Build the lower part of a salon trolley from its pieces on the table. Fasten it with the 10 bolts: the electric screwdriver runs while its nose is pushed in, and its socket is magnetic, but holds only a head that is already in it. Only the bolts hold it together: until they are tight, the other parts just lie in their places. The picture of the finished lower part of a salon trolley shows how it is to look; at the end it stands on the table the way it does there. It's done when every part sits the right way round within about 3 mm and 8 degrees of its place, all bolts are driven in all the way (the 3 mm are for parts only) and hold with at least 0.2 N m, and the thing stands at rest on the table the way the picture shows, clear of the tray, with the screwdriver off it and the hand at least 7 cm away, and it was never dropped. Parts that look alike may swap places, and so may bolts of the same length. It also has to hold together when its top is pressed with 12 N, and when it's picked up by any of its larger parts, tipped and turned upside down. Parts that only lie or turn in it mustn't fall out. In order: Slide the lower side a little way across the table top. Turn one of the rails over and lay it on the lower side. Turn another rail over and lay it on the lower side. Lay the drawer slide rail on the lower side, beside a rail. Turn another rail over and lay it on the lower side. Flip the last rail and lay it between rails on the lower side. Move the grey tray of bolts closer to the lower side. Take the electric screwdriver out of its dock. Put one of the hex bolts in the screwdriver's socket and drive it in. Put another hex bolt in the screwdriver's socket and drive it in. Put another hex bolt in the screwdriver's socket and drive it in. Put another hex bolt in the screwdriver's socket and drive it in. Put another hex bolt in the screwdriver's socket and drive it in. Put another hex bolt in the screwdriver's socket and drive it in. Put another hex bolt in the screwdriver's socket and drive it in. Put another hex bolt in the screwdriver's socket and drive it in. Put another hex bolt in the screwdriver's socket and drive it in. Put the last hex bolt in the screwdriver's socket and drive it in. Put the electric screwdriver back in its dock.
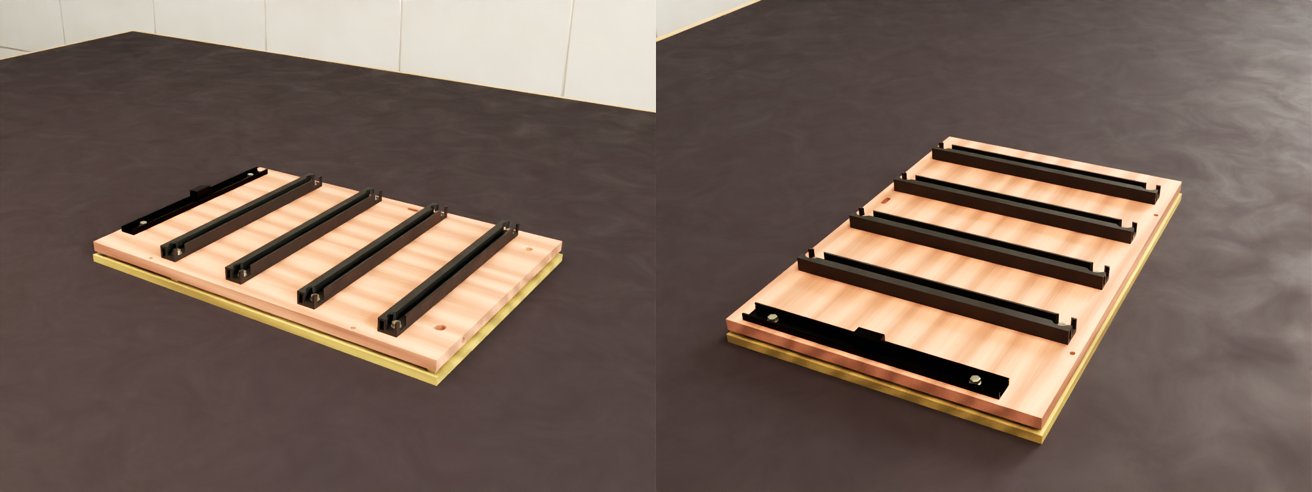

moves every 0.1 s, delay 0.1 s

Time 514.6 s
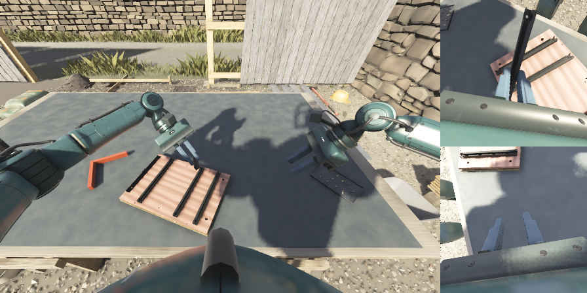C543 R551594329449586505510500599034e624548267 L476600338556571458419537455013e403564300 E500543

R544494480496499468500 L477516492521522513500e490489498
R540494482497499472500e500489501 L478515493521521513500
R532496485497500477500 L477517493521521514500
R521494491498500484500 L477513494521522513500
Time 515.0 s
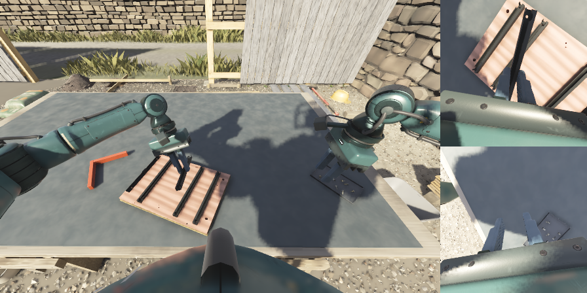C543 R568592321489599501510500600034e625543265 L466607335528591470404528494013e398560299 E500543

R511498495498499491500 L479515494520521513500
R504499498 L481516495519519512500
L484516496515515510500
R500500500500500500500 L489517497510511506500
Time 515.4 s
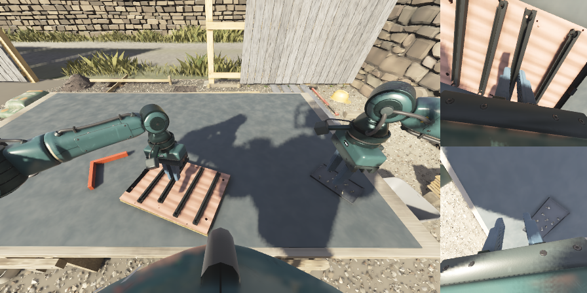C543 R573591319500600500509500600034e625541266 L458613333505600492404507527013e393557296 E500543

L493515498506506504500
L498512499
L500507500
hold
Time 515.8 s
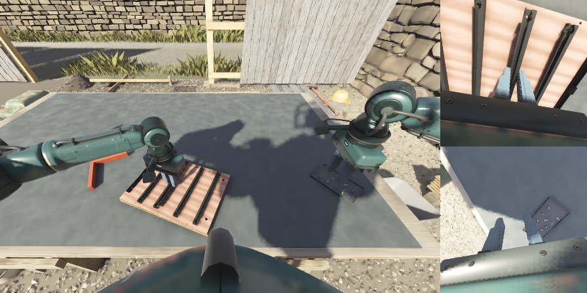C543 R573591319500600500510500600034e625542266 L455619332500600500406500535013e391559294 E500543

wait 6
L500500500500501500500
hold
hold
hold
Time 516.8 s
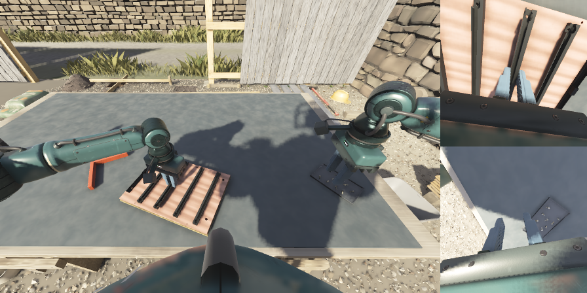C543 R573591319500600500510500600034e625542266 L455619332500600500406500535013e391559294 E500543

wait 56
L500501501500499499500
L500502501
L500503501
L500503500
L501503500
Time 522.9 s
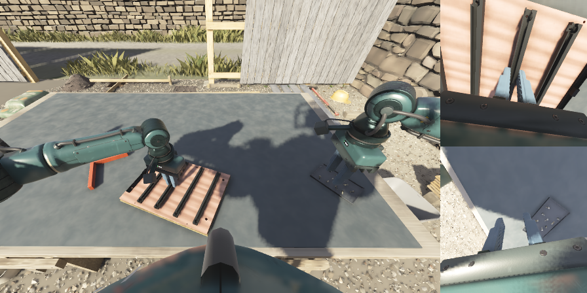C543 R573591319500600500510500600034e625542266 L455620333501600500406501534013e391559294 E500543

L500503500
L500504500
L500504500
hold
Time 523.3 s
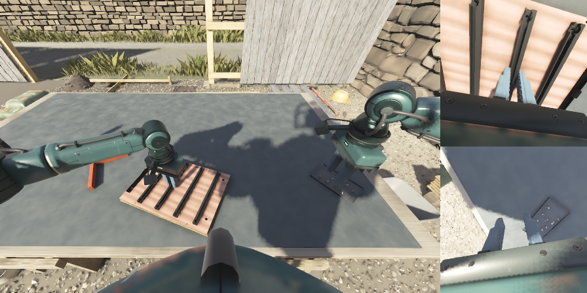C543 R573591319500600500510500600034e625542266 L455621333501600500406501535013e391560294 E500543

hold
hold
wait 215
R500501500500500500540 L500503500500500500521
R503503502500503500540
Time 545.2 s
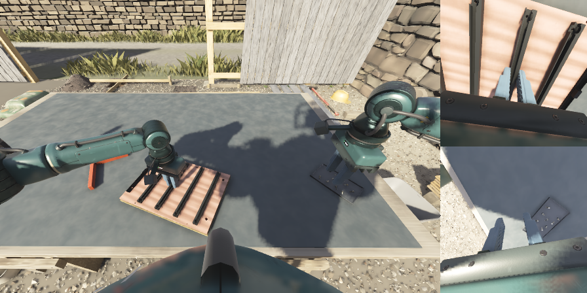C543 R573591319500600500510500600035e625542266 L456621333501600500406501535015e391560294 E500543

R507505505500506500540
R514510510500512500540
R522515515500517500540
R528519520500522500540 L500499500
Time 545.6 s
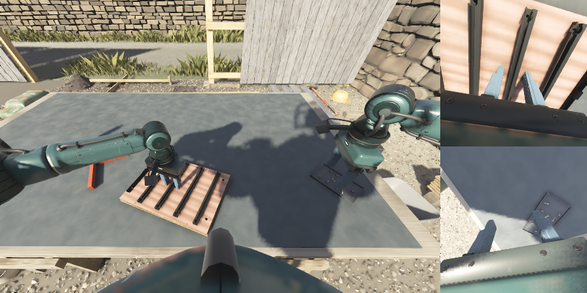C543 R577594322500600500522500598071e625542265 L456622333501600500406501535034e391560294 E500543

R532522522500526500534 L500497500
R533523524500528500500 L500491500
R533523524500528500500 L500485500
R530523521501525499500 L497477499
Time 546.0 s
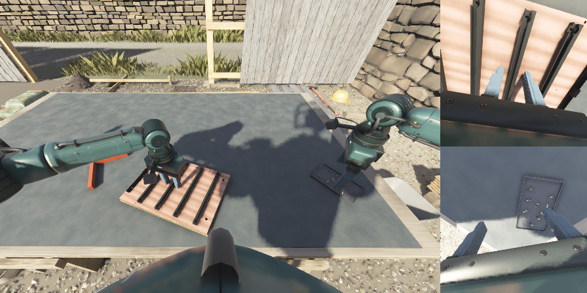C543 R590603331500600499556501583107e625544265 L456619333501600500406501535034e391560294 E500543

R527523518501522499500 L492471497
R520522513501516499500 L483470494
R513519509501511500500 L475472490
R506515504500505500500 L465475487
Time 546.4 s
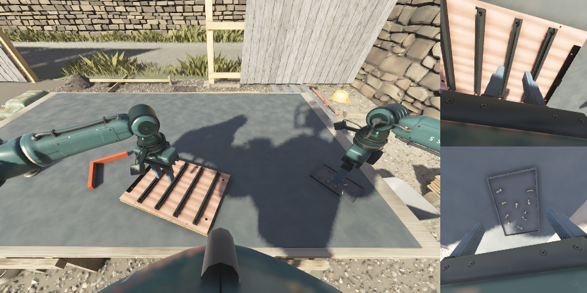C543 R600612338500600499577500564110e623547268 L451608331501600500406501535034e387555292 E500543

R502509502 L460477486
L457479485
R500501500 L458479485
L461480486500500501500
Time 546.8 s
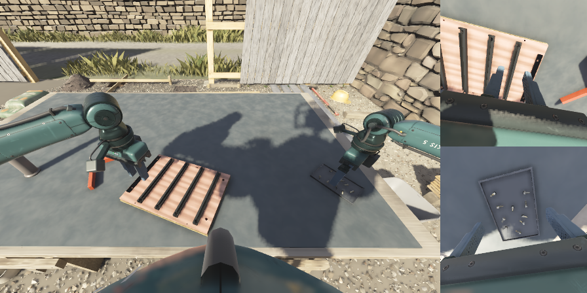C543 R601616339500600499579501562110e623549269 L434598325501600500406501535034e376549281 E500543

L466482487
L475487490
L484492494
L493497497
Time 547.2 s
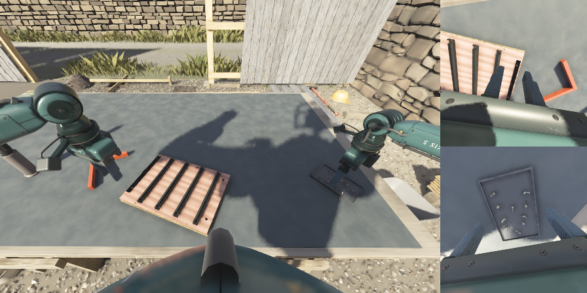C543 R601616339500600499579500562110e623549269 L421591320500600500406500535034e368545267 E500543

hold
L499500500
hold
hold
hold
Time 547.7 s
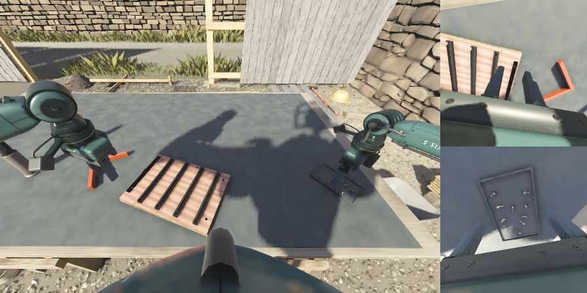C543 R601616339500600499579500562110e623549268 L420591320500600500406500535034e368545267 E500543

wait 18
R500502500
R500505501
R500510500
R500514500
R500515500
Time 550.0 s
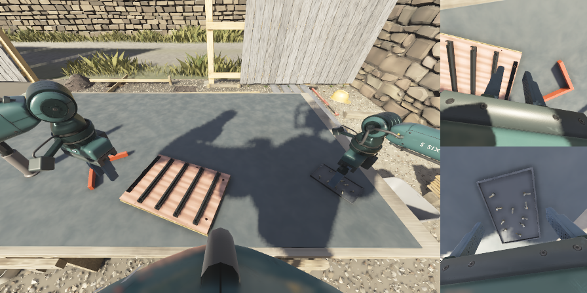C543 R601619339500600499579501562110e623549269 L420591320500600500406500535034e368545267 E500543

R500515500
R500512500
R500509500
R500506499
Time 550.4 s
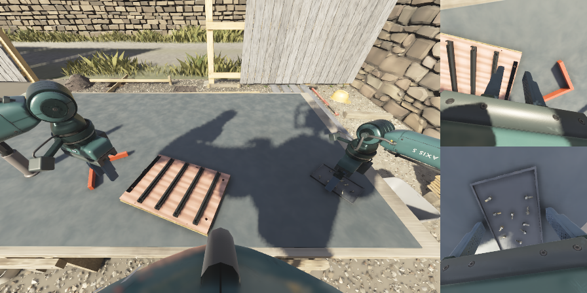C543 R601624339500600499579500562110e622551270 L420591320500600500406500535034e368545267 E500543

hold
R500501500
R500500501501501500470
hold
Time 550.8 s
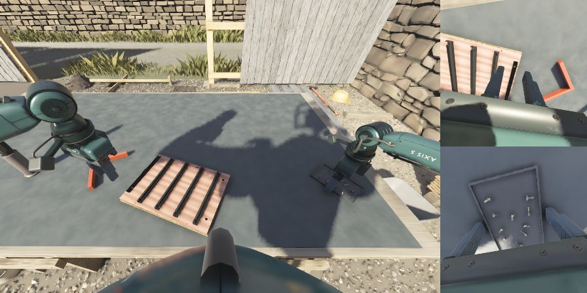C543 R601625339500600500579500561110e622552270 L420591320500600500406500535034e368545267 E500543

R500500500500500500500
hold
hold
hold
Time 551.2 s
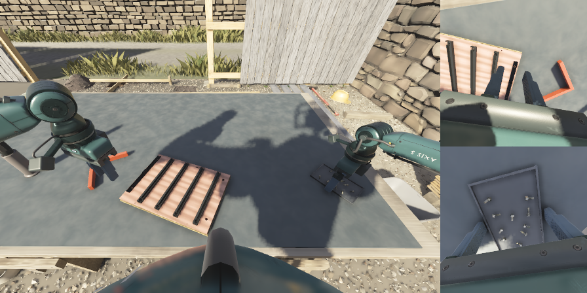C543 R601625339500600500579500561096e622552269 L420591320500600500406500535034e368545267 E500543

hold
hold
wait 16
R500498500e501495501
R500495500 Le500498500
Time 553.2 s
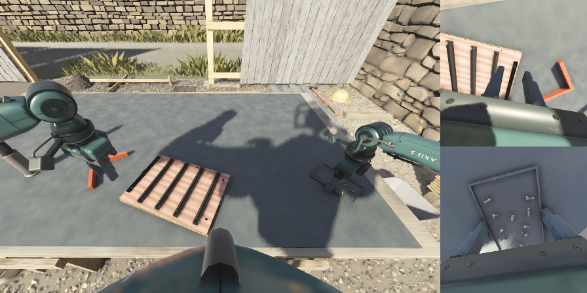C543 R601625339500600500579500561096e622551270 L420590320500600500406500535034e368545267 E500543

R500488500
R500480501
R497473500 L500501499
R494471499
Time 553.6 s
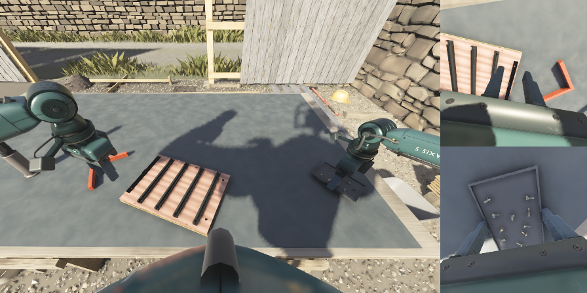C543 R601621339500600499579500561096e622549269 L420591320500600500406500535034e367544267 E500543

R485477496
R475486493
R464494491
R457499488
